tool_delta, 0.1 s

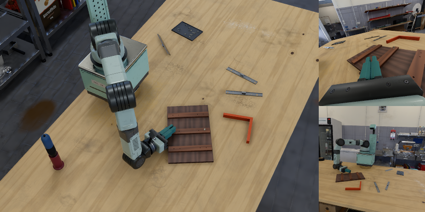R -34 1424 1051, 70 11 70, 71 0 -71, 5. Camera 1465, -5 77 64, 100 6 0

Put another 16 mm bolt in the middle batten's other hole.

R498500500500500500498
